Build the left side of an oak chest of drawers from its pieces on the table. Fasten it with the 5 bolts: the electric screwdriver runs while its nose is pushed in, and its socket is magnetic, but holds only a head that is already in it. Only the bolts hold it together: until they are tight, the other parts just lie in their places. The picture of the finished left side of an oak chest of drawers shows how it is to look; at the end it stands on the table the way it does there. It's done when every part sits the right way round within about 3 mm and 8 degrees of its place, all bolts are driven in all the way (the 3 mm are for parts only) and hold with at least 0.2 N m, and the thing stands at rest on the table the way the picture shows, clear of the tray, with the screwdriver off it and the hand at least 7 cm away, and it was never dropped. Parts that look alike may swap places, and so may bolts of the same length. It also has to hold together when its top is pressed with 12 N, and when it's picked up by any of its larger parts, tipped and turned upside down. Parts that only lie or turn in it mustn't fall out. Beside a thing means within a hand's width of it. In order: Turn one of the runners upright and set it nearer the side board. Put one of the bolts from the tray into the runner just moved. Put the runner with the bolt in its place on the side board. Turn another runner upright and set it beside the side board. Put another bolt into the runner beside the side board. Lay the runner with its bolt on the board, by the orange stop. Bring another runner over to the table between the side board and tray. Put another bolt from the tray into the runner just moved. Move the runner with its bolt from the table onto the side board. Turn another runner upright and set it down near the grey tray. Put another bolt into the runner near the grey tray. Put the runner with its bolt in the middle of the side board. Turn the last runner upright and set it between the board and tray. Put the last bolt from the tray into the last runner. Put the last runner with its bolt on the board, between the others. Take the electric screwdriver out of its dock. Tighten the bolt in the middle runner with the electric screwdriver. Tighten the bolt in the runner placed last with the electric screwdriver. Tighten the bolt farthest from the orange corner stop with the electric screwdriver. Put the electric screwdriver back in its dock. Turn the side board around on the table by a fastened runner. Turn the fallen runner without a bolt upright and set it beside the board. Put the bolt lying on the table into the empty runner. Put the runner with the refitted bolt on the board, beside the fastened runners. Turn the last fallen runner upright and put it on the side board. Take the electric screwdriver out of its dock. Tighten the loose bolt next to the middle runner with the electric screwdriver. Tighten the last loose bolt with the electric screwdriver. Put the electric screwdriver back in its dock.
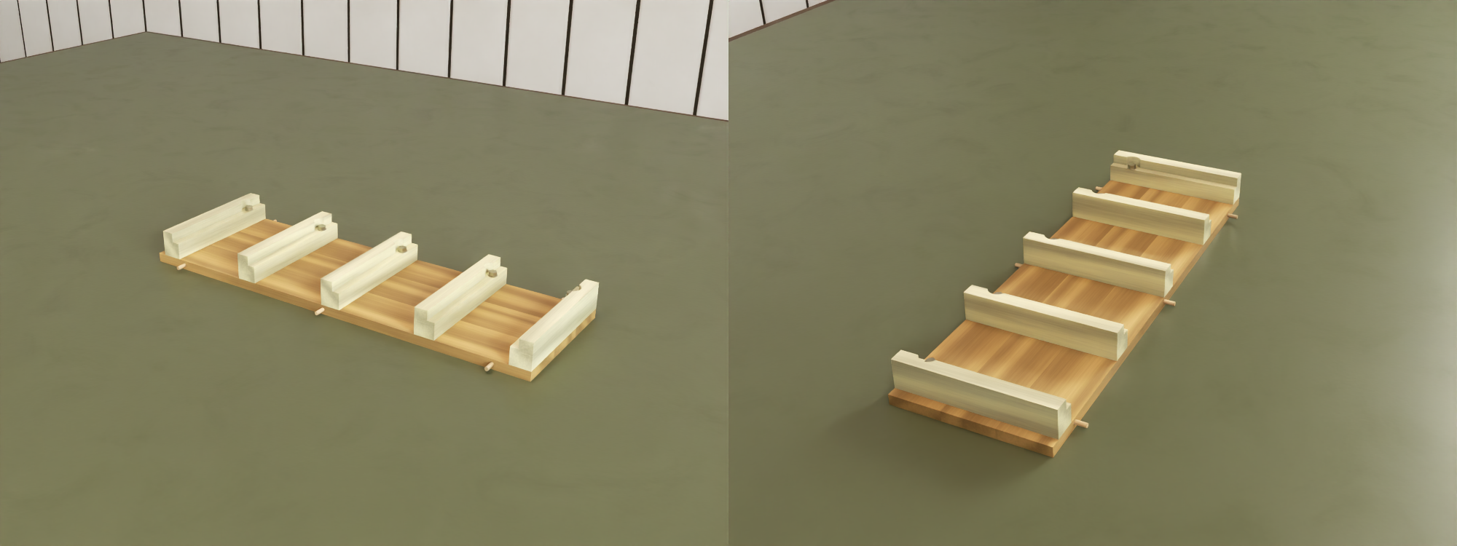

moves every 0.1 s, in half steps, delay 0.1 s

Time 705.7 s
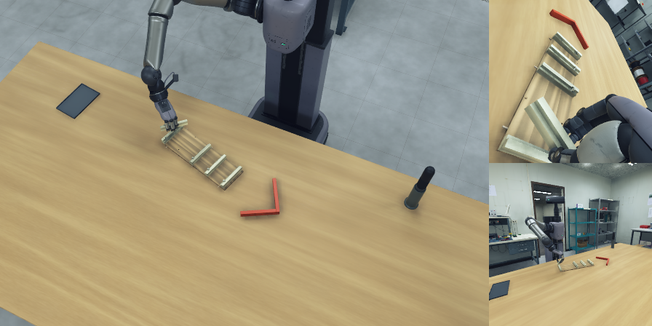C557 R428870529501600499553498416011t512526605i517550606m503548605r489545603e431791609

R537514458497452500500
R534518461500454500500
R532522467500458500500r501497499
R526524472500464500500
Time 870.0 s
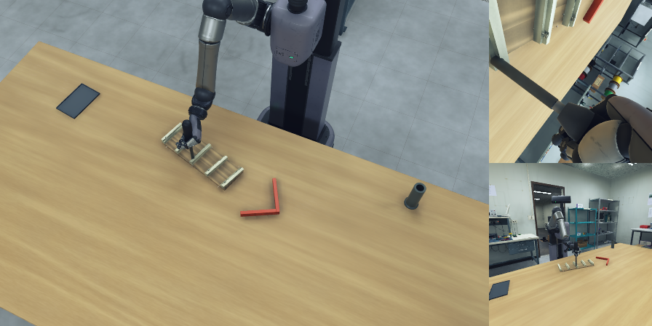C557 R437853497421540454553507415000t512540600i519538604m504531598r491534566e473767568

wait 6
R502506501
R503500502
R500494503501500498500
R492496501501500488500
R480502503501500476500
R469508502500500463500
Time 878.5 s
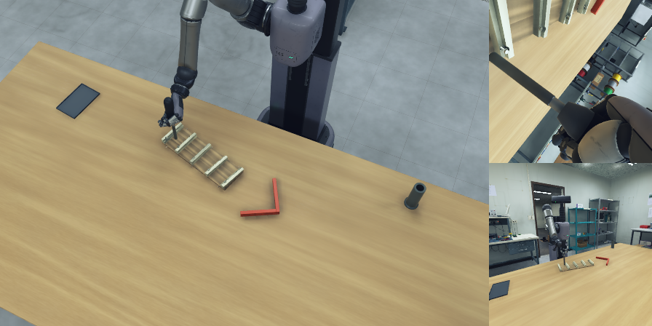C557 R421847516420538453553508416000t512540600i519538604m504531598r491534566e460762586

hold
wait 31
R503498492
R506498482
R510500470501500498500
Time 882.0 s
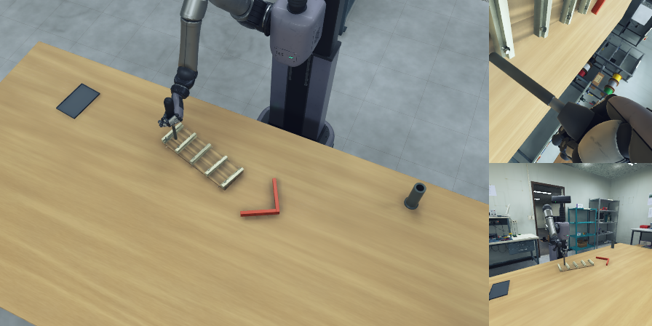C557 R421847515420538453553508416000t512540600i519537604m504531598r491534566e460762585

R512498464
R512500467501500498500
R508502476
R506502485
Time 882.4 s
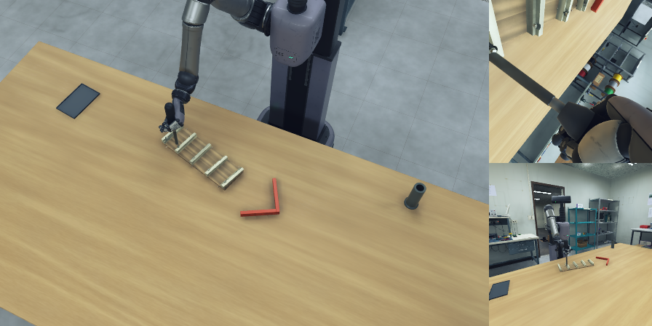C557 R423848509420539454553508416000t512540600i519537604m504531598r491534566e462763581

R505500494
hold
hold
hold
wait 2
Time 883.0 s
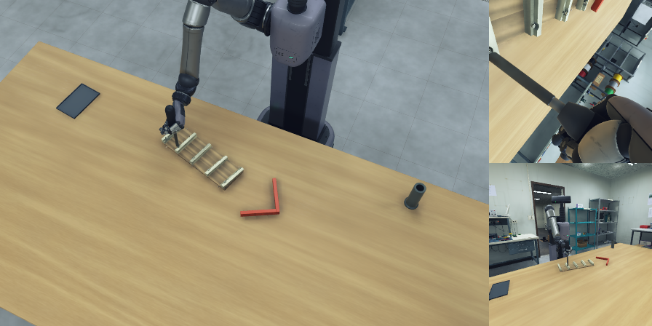C557 R423848509420539454553508416000t512540600i519537604m504531598r491534566e462763581

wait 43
R504500501
hold
R504502501
R504502501
R503502500
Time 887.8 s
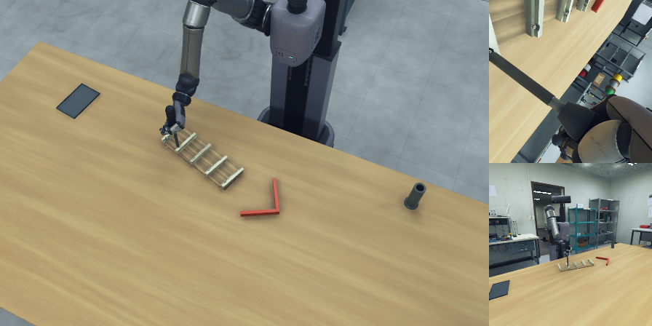C557 R423849509420539454553508416000t512540600i519537604m504531598r491534566e462764580

R503502500
hold
hold
hold
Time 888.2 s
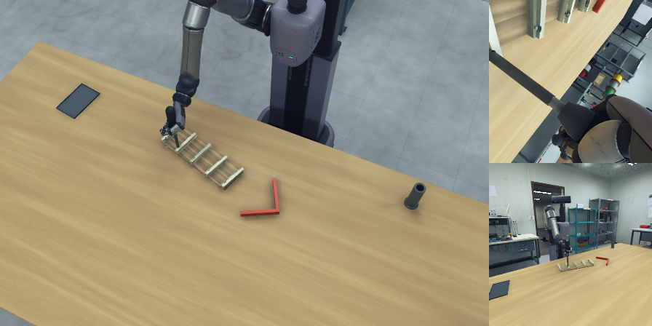C557 R423850509420539454553508416000t512540600i519537603m504531598r491534566e462764580

hold
hold
hold
hold
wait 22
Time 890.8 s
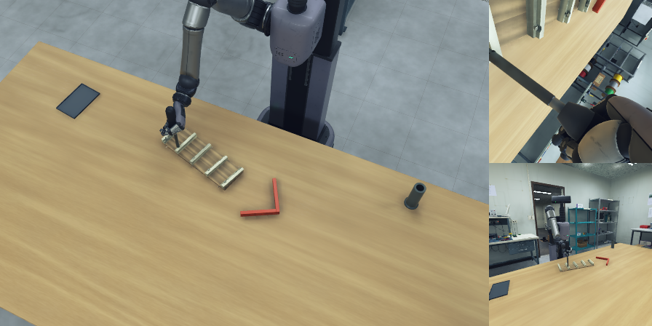C557 R423850509420539454553508416000t512540600i519537603m504531598r491534566e462764580

hold
hold
hold
hold
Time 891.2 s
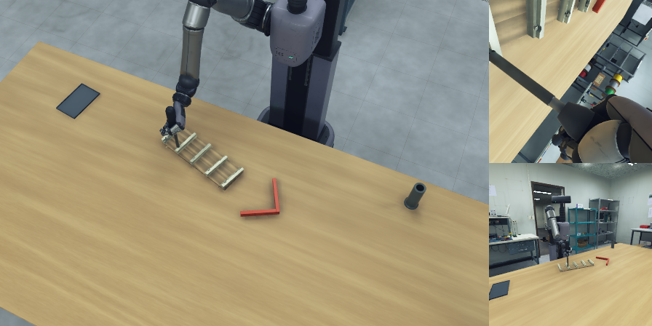C557 R423850509420539454553508416000t512540600i519537603m504531598r491534566e462764580

hold
hold
hold
hold
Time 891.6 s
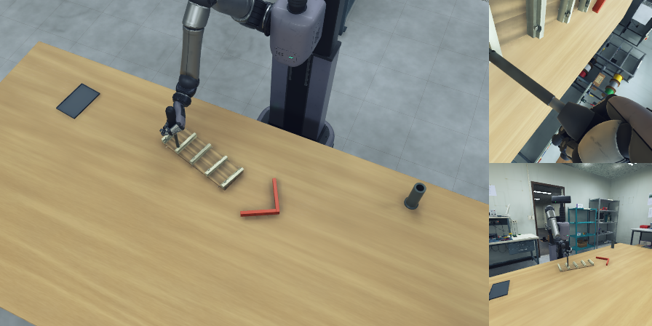C557 R423850509420539454553508416000t512540600i519537603m504531598r491534566e462764580

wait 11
R503498502
R502500501
R502502501
R503502500
R503502500
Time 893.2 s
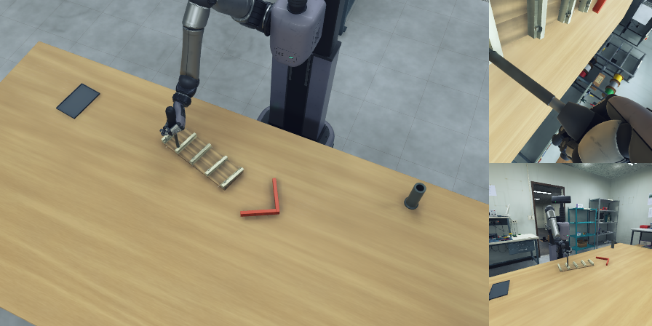C557 R423850509420539454553508416000t512540600i519537603m504531598r491534566e462765580

hold
hold
hold
hold
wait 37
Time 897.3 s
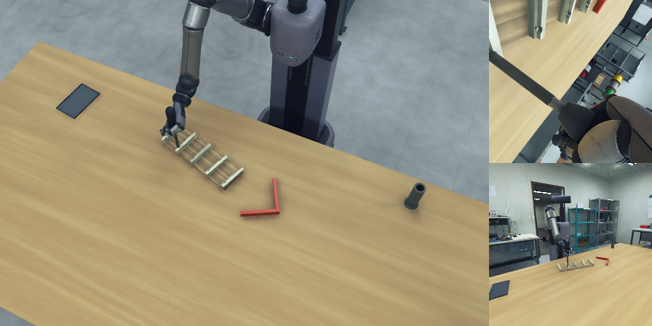C557 R423850509421539454553508416000t512540600i519537603m504531598r491534566e462765580

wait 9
R502502501
R502504501
R500506500
hold
R501508498
hold
R503508500
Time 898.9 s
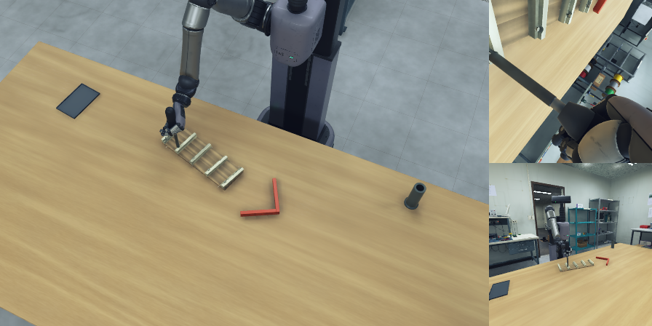C557 R423851509421539454553508416000t512540600i519537603m504531598r491534566e461765579

R502508501
hold
hold
R500508500
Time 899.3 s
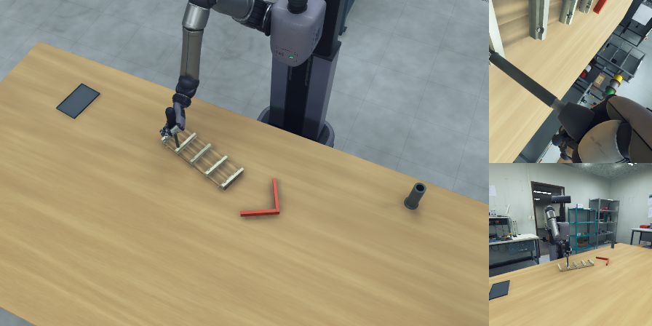C557 R423851509421539454553508416000t512540600i519537603m504531598r491534566e461765579

hold
hold
hold
R503506500
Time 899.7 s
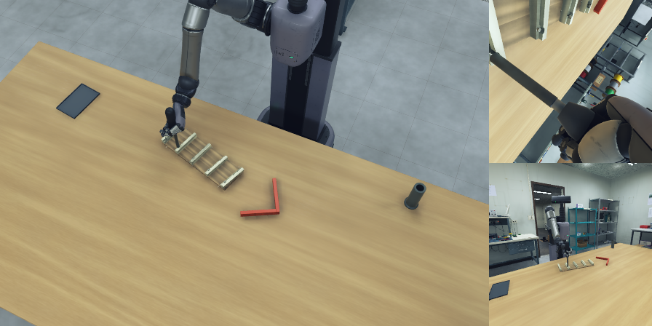C557 R423851509421540454553508416000t512540600i519537603m504531598r491534566e461766579

hold
hold
R502506501
R502508501
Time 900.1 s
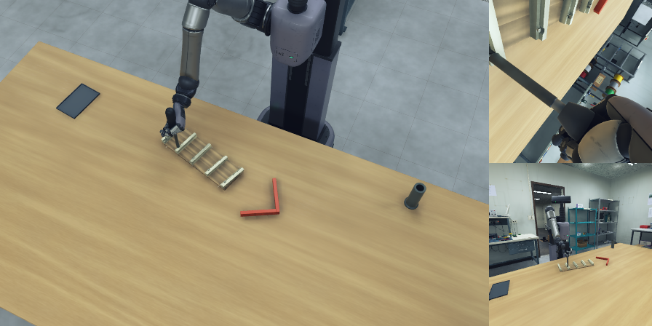C557 R423851509421540454553508416000t512540600i519537603m504531598r491534566e461766579

hold
hold
hold
R502508501
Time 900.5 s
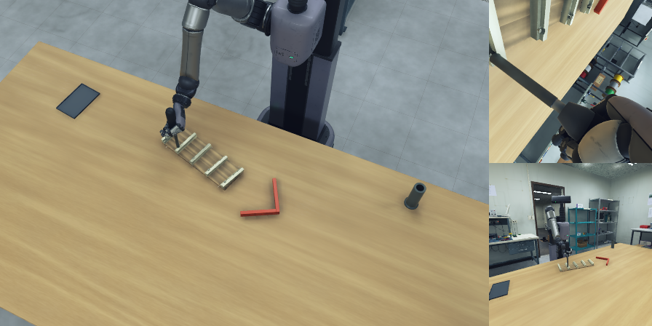C557 R423851509421540454553508416000t512540600i519537603m504531598r491534566e461766579

hold
hold
hold
R501508498
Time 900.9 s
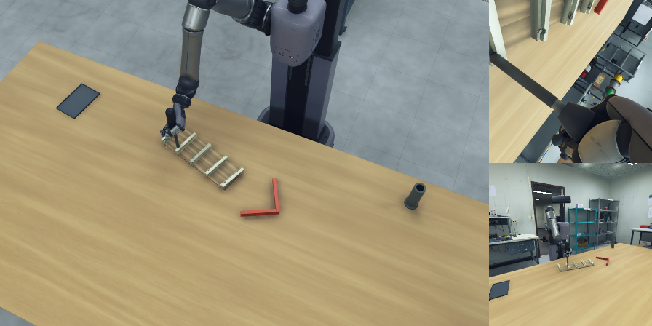C557 R423852509421539454553508416000t512540600i519537603m504531598r491534566e461766579

hold
hold
hold
hold
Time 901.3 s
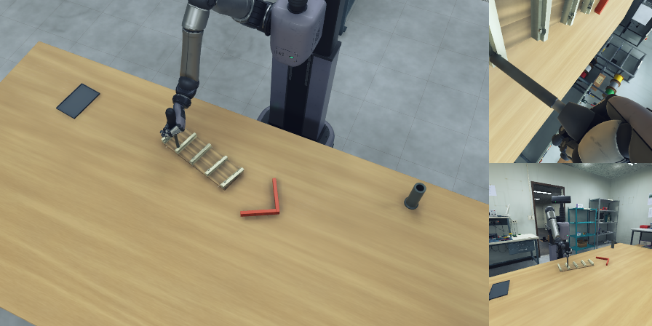C557 R423852509421540454553508416000t512540600i519537603m504531598r491534566e461766579

hold
hold
R502508501
hold
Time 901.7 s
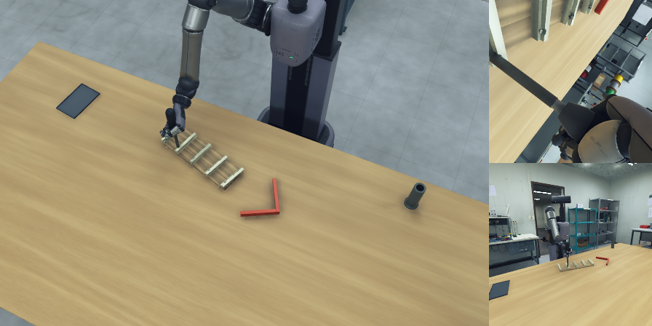C557 R423852509421540454553508416000t512540600i519537603m504531598r491534566e461766578

hold
R500508500
hold
R500508500
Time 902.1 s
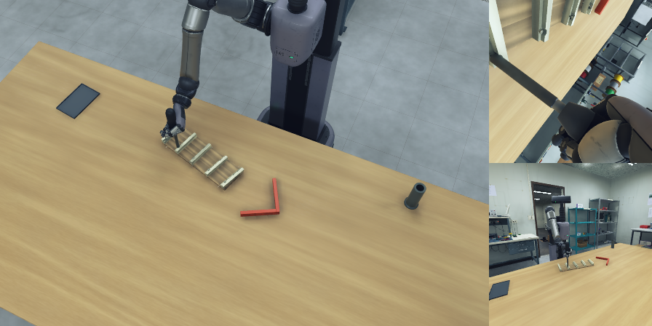C557 R423852509421540454553508416000t512540600i519537603m504531598r491534566e461766578

hold
R502508501
hold
R502508501
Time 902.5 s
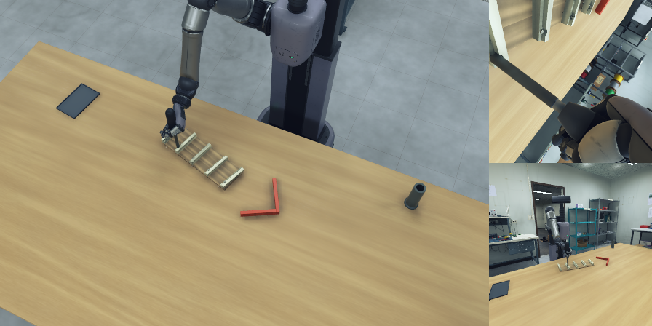C557 R423852509421540454553508416000t512540600i519537603m504531598r491534566e461766578

hold
R502510501
hold
hold
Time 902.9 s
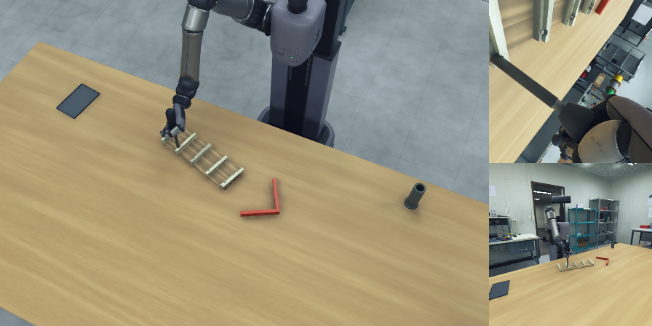C557 R423853509421539454553508416000t512540600i519537603m504531598r491534566e461767578

hold
hold
hold
hold
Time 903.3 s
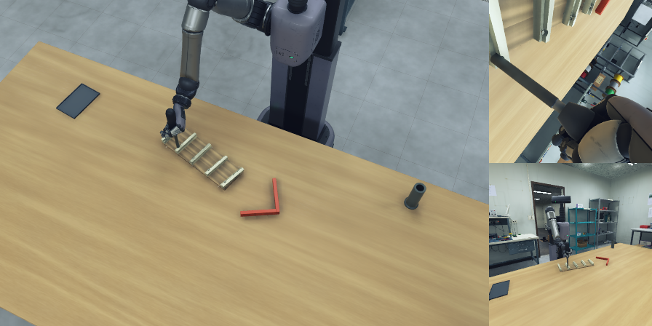C557 R423853509421539454553508416000t512540600i519537603m504531598r491534566e461767578

hold
hold
R500508500
hold
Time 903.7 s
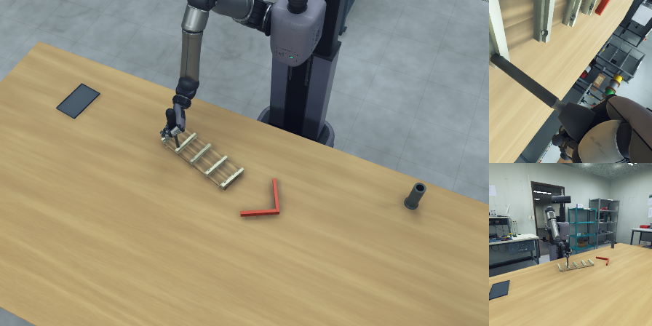C557 R423853509421539453553507416000t512540600i519537603m504531598r491534566e460767578

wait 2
R502506501
R503498502
R500494503500500497500
R490496503500500487500
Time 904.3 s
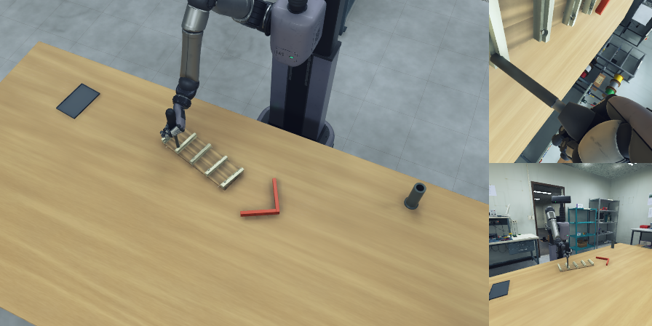C557 R423852509421540454553508416000t512540600i519537603m504531598r491534566e461766579

R479504502499500474500e455510544
R469510502500500463500
R462514501501500456500
R462518501500500453500
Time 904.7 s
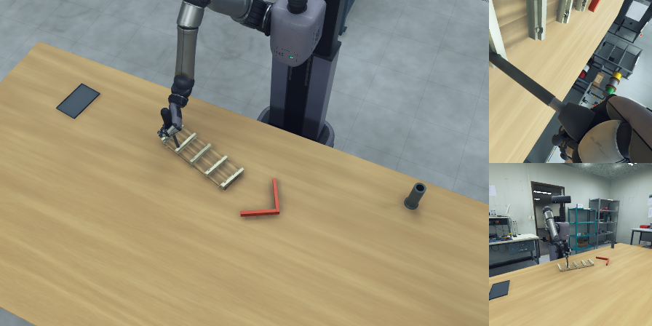C557 R419853509427550453554500416000t512540600i519537603m504531598r491534566e452769587

R462520501500500453500
R466520502500500457500
R470518503499502464500
R480510503500502477500
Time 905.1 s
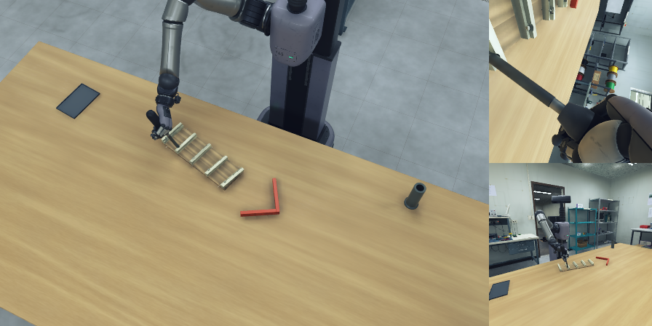C557 R412858509444568453552485416000t512540600i519537603m504531598r491534566e440779599

R490502503
R497494500
R497486500
R494478501
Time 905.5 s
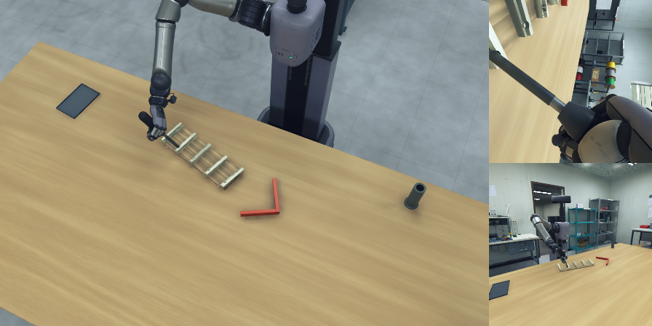C557 R410859509447571454551483415000t512540600i519537603m504531598r491534566e438783603

R492472501
R490468500
R490466500
hold
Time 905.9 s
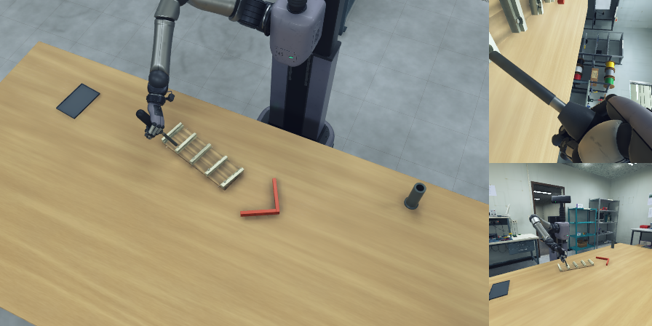C557 R408855509447571454551483416000t512540600i519537603m504531598r491534566e437784607

hold
R502492501
hold
Rt500517492
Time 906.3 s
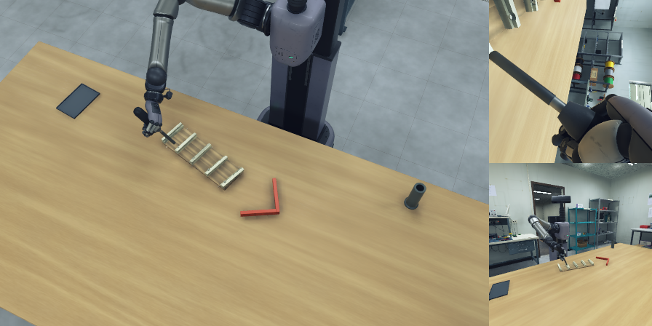C557 R407853509447571454551483416000t512540600i519537603m504531598r491534566e436785609

hold
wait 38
R504494501
R505480496502500504500
R506466492500500510500
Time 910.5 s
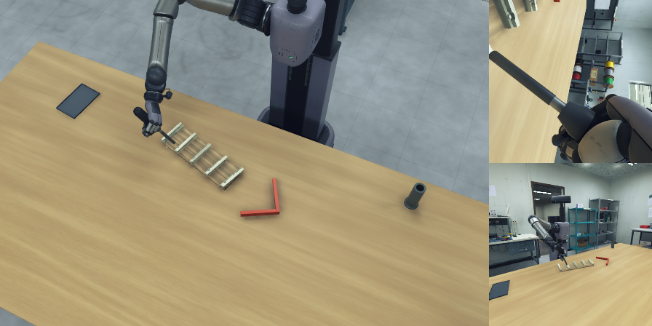C557 R407852509447571454551483416000t512540600i519537603m504531598r491534566e436784609

R503450482500500523500
R500442473499500534500
R496448465499500544500
R492458461500502550500
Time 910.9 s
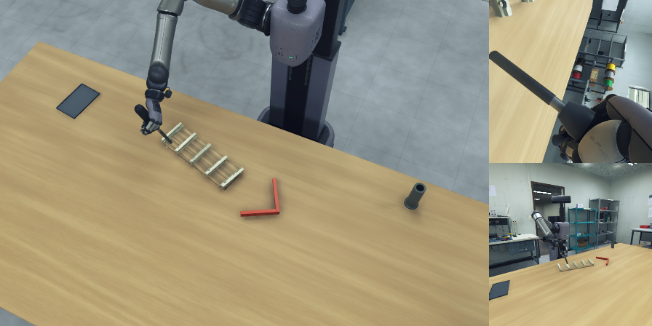C557 R407844505436561453553491416000t512540600i519537603m504531598r491534566e445772598

R490474463501502548500
R492486467500502543500
R496496475499500534500
R498504483500500527500
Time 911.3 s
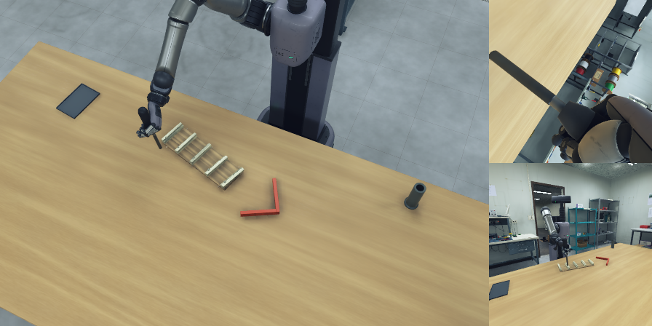C557 R405841499423544454553504415000t512540600i519537603m504531598r491534566e456767583

R500504490500500517500
hold
R503498500
hold
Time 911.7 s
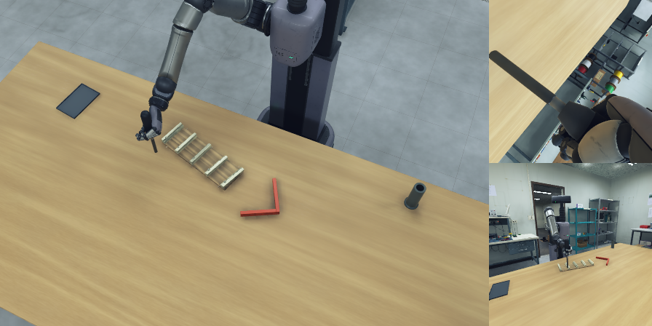C557 R405841498420538453553508415000t512540600i519537603m504531598r491534566e459768579

hold
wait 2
B492500500
B477500500
B462499499
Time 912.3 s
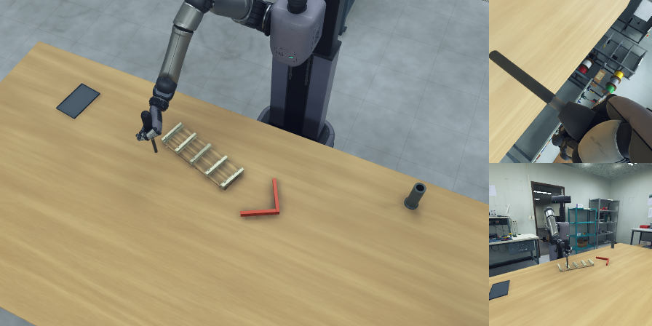C557 R406843500420538454553508415000t512540600i519537603m504531598r491534566e461768583

B452499499
B451499499
B458500500
B471500500
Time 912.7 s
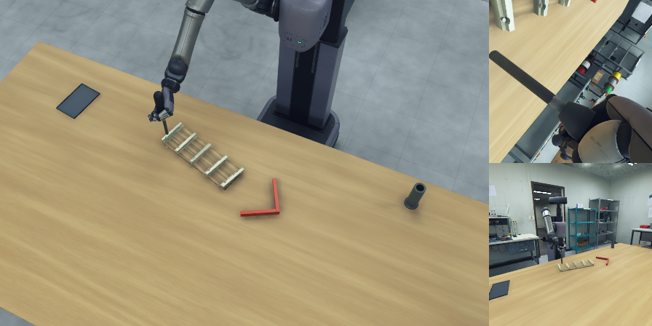C557 R416841522420537453553508415000t512540600i519537603m504531598r491534566e469768601

B487500500
hold
hold
hold
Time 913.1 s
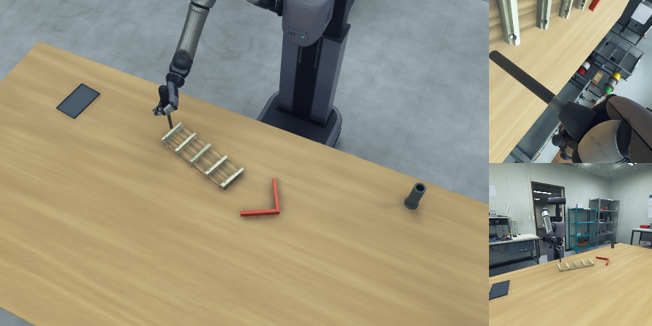C557 R416842523420538454553508415000t512540600i519537603m504531598r491534566e470768603

hold
hold
hold
hold
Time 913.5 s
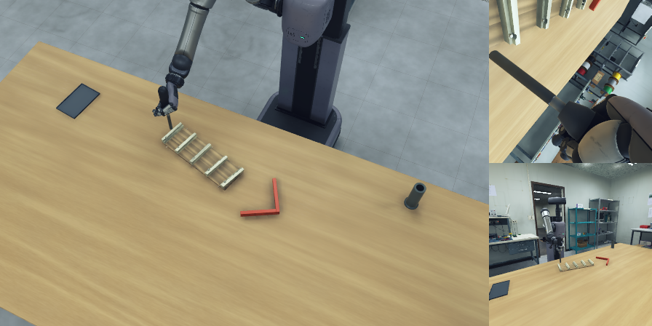C557 R417841523420538454553508415000t512540600i519537603m504531598r491534566e470768603

hold
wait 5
R503500502
R503512502
R506522502
